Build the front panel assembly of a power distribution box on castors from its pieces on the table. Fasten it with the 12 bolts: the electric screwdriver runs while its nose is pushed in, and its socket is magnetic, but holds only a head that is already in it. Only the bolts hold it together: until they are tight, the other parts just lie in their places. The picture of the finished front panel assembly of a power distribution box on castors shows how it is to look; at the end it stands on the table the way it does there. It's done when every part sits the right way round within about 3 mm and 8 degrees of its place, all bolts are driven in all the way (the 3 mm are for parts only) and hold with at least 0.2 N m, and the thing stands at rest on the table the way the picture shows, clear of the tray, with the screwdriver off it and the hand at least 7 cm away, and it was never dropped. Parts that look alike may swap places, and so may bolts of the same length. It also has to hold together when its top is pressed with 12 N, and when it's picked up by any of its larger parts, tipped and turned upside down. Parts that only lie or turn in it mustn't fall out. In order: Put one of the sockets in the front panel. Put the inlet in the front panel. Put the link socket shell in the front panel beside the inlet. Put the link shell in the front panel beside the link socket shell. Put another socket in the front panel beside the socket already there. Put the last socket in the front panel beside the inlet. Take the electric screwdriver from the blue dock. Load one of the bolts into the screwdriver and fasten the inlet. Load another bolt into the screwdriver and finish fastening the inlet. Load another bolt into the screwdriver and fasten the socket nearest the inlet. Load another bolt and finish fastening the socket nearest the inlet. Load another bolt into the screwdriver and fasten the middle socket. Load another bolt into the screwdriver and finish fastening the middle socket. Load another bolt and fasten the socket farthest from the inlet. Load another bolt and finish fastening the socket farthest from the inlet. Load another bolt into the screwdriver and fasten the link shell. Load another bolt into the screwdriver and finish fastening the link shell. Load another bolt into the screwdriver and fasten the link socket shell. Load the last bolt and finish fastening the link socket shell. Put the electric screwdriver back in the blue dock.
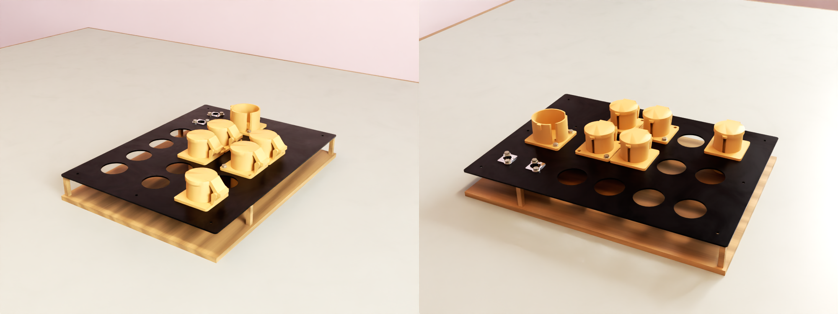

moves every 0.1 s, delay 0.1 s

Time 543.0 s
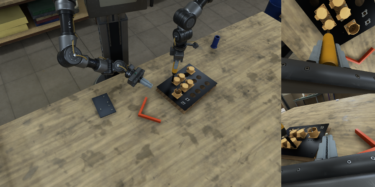C553 R523735439584518449448500415001e415692451 L556717463500600500489500401030e593616500

hold
hold
hold
hold
hold
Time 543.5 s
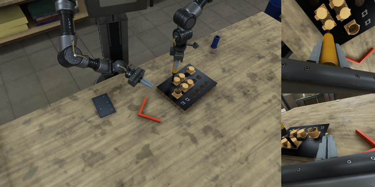C553 R523735439584518449448500415001e415692451 L556717463500600500489500401030e593616500

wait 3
L500502500
L500500500
L500497500
L500495501
L499490501
L497482500
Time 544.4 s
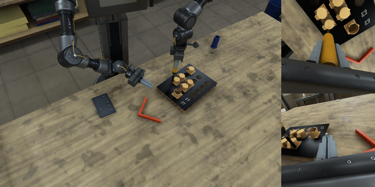C553 R523735439584518449448500415001e415692451 L556716463500600500489500401030e594615500

L496473500e495480503
L495467498
L486468490
L473472481
R500500500 L463479474
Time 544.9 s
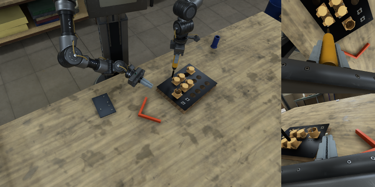C553 R523735439584518449448500415001e415692451 L553703462500600500489500401030e592607502

L458481470
L458482469e457490475
L458482469
L461484472
L466486475
